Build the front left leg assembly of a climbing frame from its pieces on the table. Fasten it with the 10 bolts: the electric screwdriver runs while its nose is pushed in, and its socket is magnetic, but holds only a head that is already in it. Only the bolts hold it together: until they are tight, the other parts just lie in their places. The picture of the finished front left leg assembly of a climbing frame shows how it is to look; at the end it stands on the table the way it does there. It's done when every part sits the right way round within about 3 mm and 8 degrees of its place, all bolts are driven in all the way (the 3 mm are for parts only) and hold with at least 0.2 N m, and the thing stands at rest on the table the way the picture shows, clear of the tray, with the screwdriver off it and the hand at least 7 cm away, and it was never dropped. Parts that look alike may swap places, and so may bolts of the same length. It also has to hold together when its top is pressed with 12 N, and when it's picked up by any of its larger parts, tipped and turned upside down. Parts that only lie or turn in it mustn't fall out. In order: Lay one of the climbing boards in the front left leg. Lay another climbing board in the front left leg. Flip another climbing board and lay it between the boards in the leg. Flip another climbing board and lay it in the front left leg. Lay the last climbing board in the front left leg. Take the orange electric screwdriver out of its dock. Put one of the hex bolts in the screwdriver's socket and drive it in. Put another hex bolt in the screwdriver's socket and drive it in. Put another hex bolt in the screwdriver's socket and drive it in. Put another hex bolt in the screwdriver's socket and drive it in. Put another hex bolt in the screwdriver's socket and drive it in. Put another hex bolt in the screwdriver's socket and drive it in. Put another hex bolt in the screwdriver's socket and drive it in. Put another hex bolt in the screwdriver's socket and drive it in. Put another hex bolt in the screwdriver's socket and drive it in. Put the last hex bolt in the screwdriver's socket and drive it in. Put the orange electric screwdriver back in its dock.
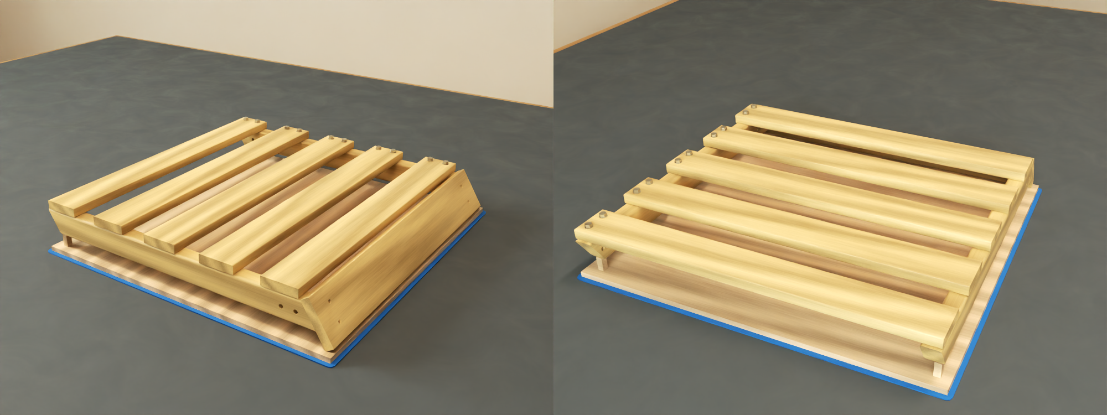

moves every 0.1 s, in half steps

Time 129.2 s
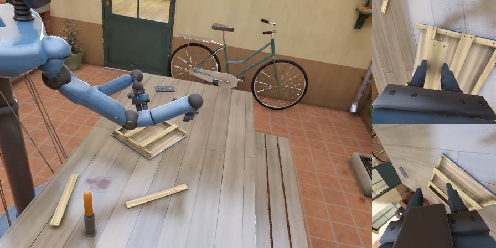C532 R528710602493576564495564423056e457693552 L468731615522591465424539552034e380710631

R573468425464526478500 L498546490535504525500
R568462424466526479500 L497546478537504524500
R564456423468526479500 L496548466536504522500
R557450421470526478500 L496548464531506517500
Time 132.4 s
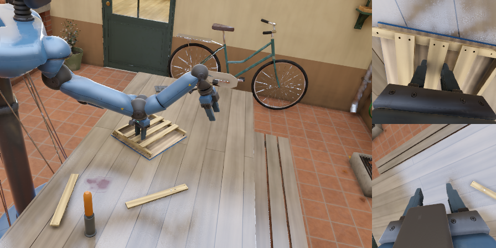C532 R557680557543590506466522409056e467675548 L465755605499600500422499563034e386703617

L500502500
hold
L500502500
hold
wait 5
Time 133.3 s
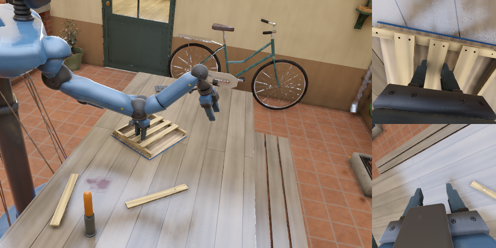C532 R557680557543590506466522409056e467675548 L465756605499600500422499563034e386703617

hold
L500502500500500500515
L500502500500500500510
hold
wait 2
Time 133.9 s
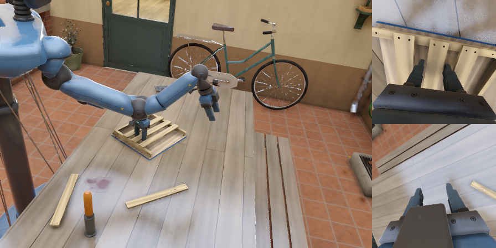C532 R557680557543590506466522409056e467675548 L465756605499600500422499563044e386703617

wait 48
L498498499
L498484499
L500464500
L500446500
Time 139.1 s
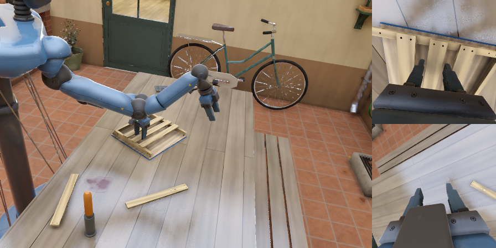C532 R557680557543590506466522409056e467675548 L465752605499600500422499563044e386703616

L500438500
L500446500
L500462500
L500482500
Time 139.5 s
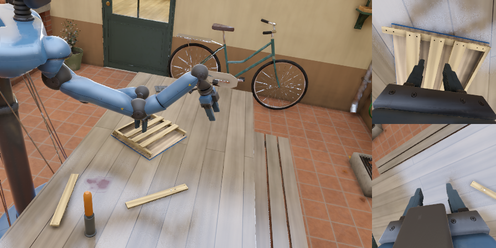C532 R557680557543590506466522409056e467675548 L465742605499600500422499563044e388701616

L500494500
hold
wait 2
B501501497
B504505488
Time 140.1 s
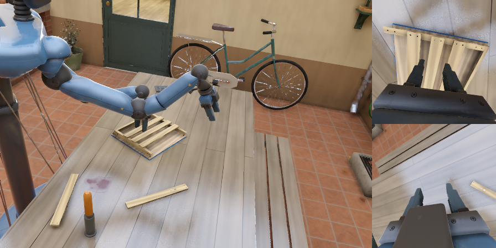C532 R557680556543590505465522409056e467675548 L466741604499600500423499563044e388701616

B508510474
B513516460
B517520448
B521524439
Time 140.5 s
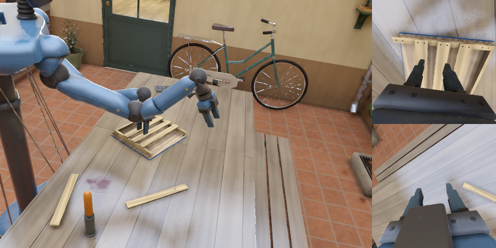C532 R554680539544590500455522413056e464675541 L469741597499600500430499572044e394701618

B523526432
B524527428
B524527428
B523526431
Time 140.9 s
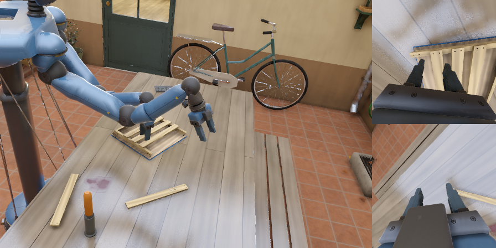C532 R545680509543590491438522425056e457675530 L474741584499600500447499585044e405701620

B521524436
B518521445
B514517457
B510511470
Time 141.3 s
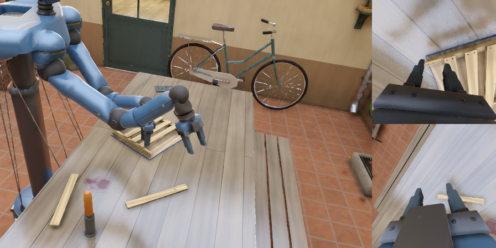C532 R533680487541590484426522436056e450675522 L476741573499600501462499593044e413701620

B505505484
hold
hold
hold
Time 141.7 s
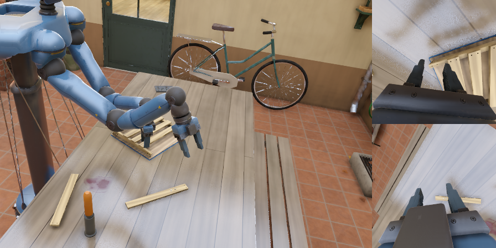C532 R531680483540590483424522438056e448675521 L476741570499600501465499594044e415701619

hold
hold
hold
hold
